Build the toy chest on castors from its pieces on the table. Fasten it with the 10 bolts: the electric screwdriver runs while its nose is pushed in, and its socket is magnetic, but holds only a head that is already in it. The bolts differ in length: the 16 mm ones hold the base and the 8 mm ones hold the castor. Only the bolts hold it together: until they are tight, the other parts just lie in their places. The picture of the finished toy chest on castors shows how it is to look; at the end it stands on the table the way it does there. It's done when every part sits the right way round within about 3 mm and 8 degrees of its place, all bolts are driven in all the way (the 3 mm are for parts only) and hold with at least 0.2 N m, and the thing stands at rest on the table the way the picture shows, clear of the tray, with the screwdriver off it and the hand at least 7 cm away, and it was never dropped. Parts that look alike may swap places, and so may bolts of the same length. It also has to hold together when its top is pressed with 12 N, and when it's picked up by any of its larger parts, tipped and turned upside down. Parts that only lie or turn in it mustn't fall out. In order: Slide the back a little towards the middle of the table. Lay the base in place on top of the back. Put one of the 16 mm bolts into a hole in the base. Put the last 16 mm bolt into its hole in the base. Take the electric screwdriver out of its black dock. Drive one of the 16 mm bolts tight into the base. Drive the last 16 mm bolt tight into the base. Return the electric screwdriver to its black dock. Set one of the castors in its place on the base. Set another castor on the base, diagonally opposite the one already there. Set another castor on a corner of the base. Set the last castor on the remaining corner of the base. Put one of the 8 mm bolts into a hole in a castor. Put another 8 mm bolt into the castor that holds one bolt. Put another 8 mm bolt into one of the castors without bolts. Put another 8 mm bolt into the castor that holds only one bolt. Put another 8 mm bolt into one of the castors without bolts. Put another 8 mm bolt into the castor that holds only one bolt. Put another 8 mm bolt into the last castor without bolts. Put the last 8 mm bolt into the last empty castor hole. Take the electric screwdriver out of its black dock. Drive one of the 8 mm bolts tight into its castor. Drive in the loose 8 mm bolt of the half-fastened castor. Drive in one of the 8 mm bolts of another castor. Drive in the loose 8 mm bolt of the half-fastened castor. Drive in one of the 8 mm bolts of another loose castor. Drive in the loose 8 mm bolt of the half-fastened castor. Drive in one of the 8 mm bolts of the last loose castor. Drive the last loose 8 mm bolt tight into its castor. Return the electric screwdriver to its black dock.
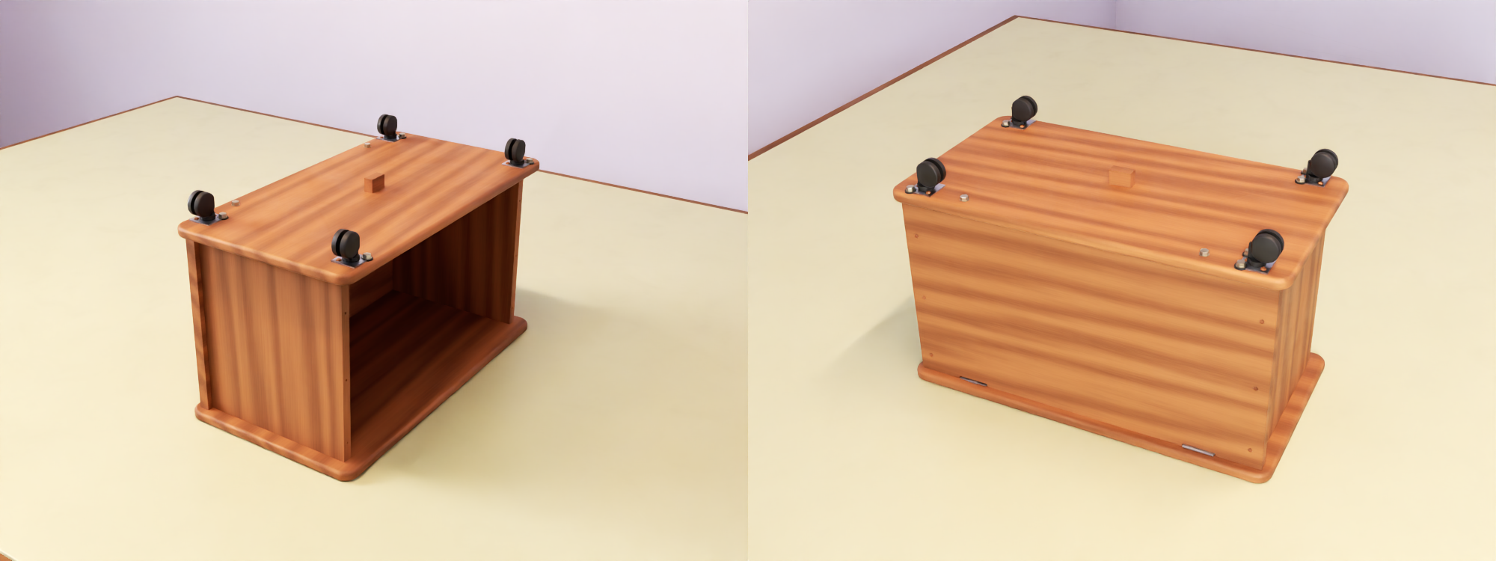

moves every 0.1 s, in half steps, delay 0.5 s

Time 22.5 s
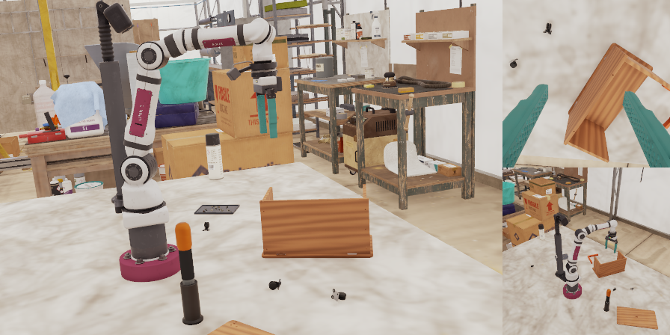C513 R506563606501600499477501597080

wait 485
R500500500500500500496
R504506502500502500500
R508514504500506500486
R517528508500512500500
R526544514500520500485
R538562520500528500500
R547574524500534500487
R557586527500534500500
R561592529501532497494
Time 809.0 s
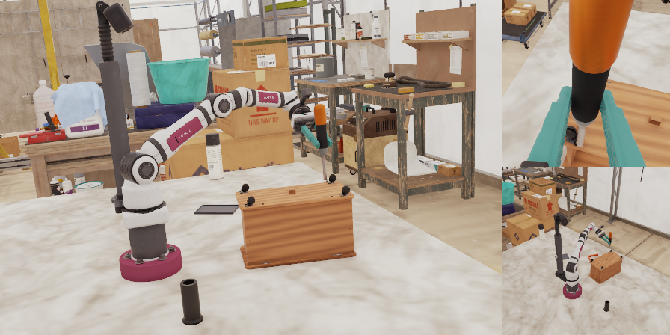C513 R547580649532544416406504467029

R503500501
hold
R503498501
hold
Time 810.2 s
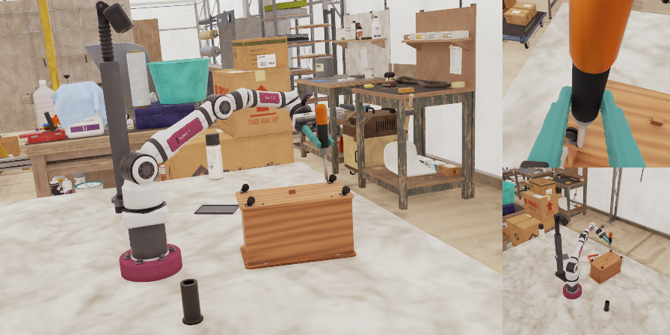C513 R548580649532545416406504467029

R503484498
R502492499
hold
R500498500
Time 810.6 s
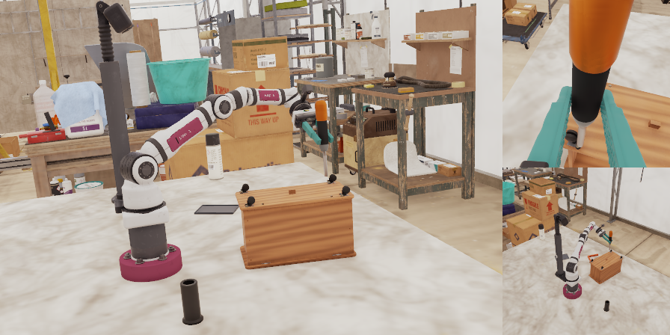C513 R548577649532545416406504467029

hold
hold
hold
hold
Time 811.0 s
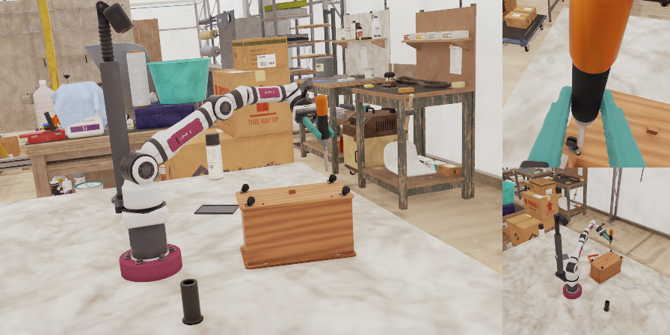C513 R548573648532544416406504467029

hold
hold
hold
hold
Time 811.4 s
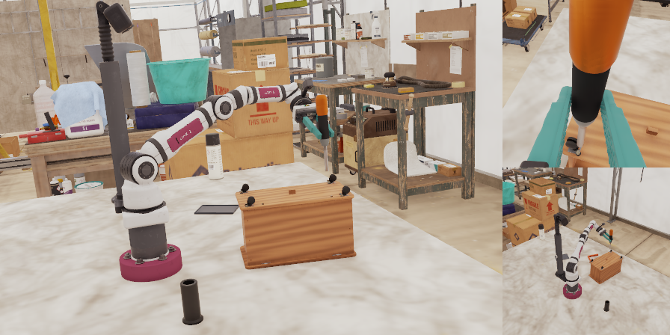C513 R549573648532544416406504467029

hold
hold
hold
hold
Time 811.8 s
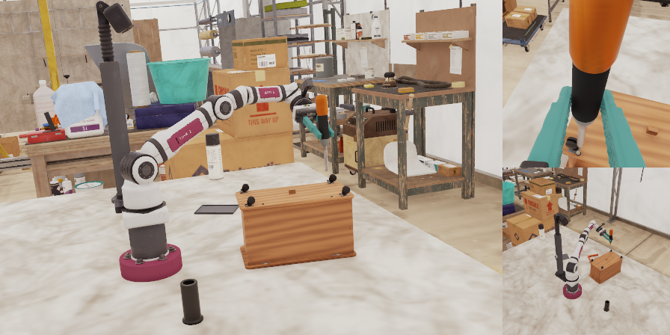C513 R549573648532544416406504467029

hold
hold
hold
hold
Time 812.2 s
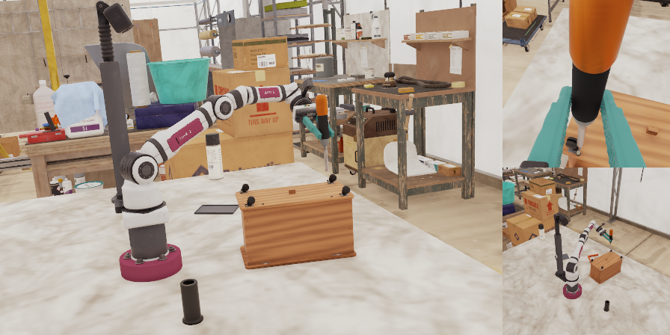C513 R549573648532544416406504467029

hold
hold
hold
hold
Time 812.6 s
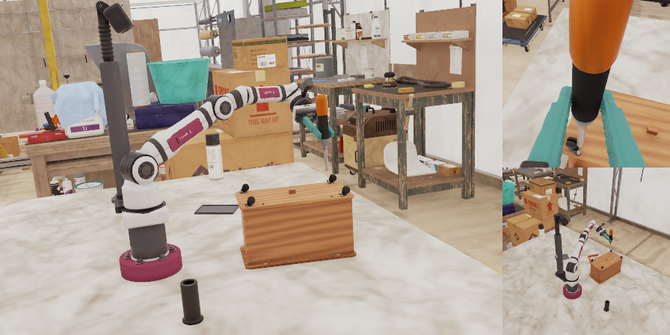C513 R549573648532544416406504467029

hold
hold
hold
hold
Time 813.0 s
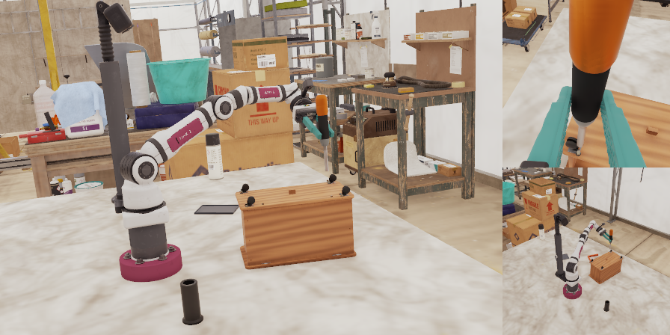C513 R549573648532544416406504467029

hold
hold
R500502500
R499506503
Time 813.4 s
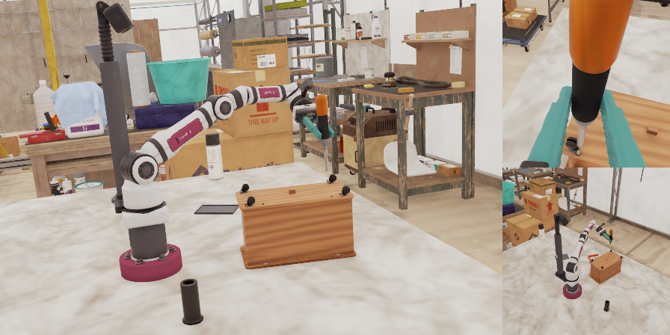C513 R549573648532544416406504467029

R499510503
R499514503
R499516503
R499516503
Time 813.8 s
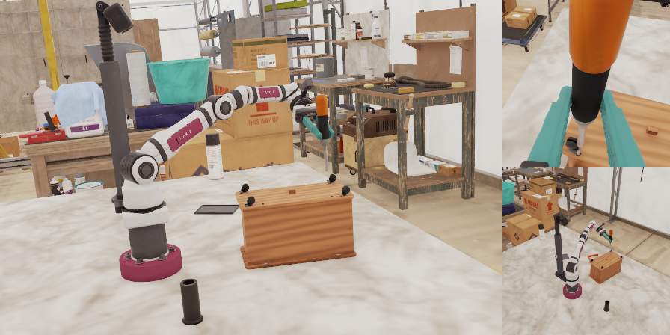C513 R549573648532544416406504467029

R501514502
R501510502
R500506500
R500504500
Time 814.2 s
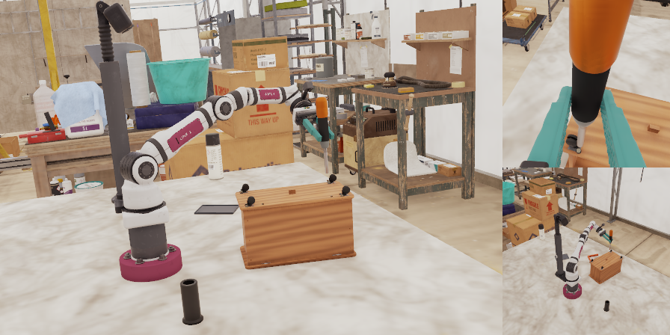C513 R549576648532544416406504467029

R500502500
hold
hold
hold
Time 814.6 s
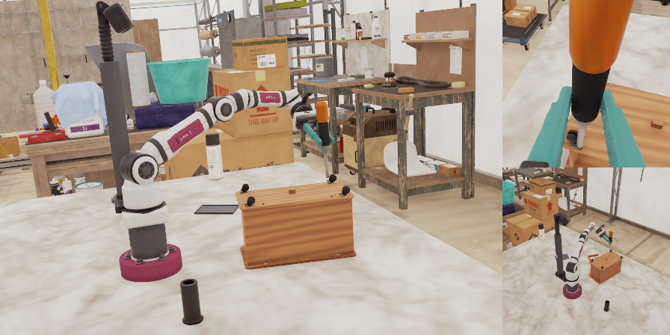C513 R549579649532544416406504467029

hold
hold
hold
hold
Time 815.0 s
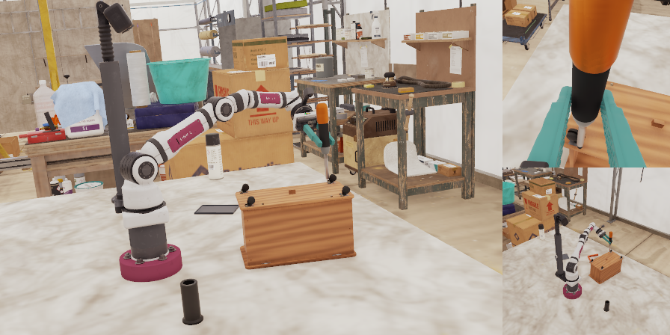C513 R549579649532544416406504467029

hold
R500500500
R500502500
R500504500
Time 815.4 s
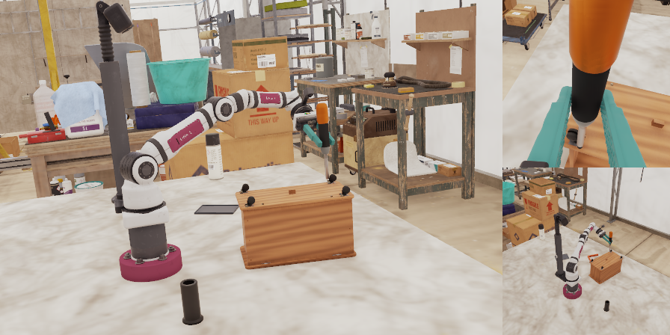C513 R549579649532544416406504467029

R500504500
R500504500
R498504501
R498506501
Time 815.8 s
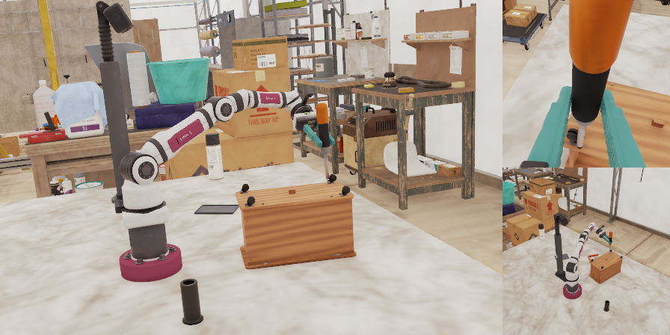C513 R549579649532544416406504467029

hold
R500506500
hold
hold
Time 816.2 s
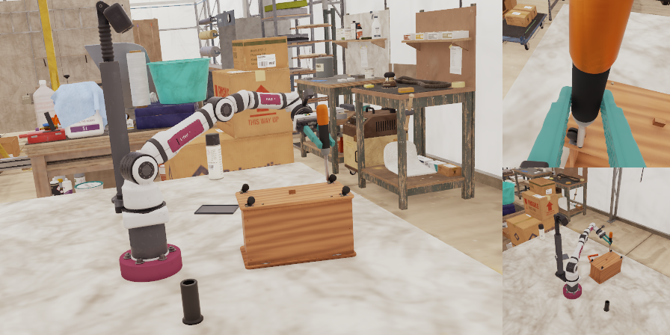C513 R549580649532544416406504467029

R499502498
hold
R499504498
R499504498
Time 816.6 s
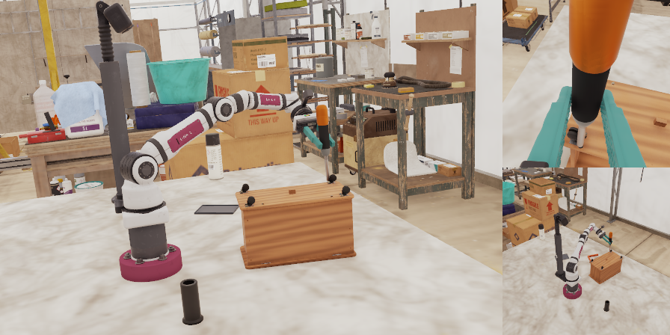C513 R549581649532543416406505466029

hold
hold
hold
hold
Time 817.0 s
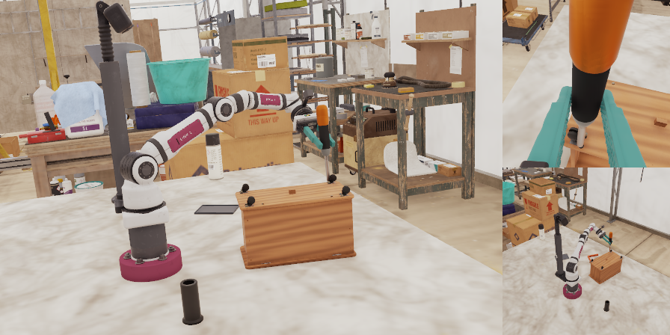C513 R549581649532543416406505466029

hold
hold
hold
hold
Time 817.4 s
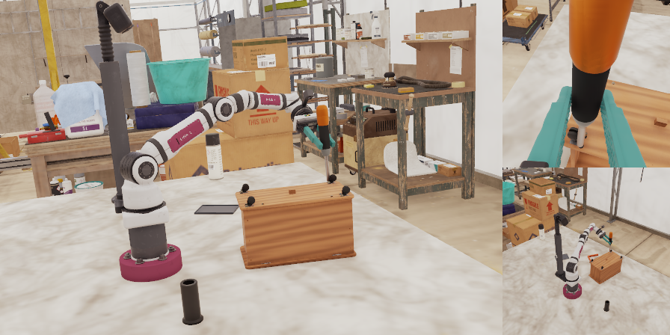C513 R549581649532543416406505466029

hold
hold
hold
hold
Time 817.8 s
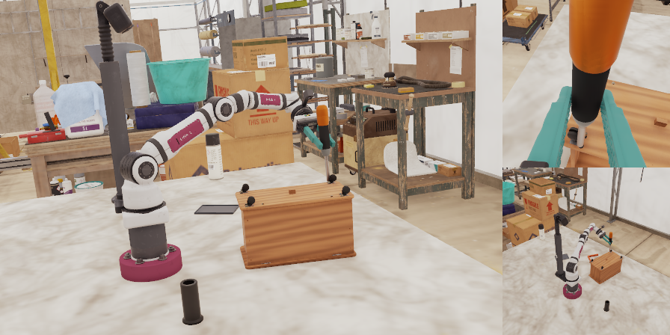C513 R549581649532543416406505466029

hold
R497504499
hold
R497502499
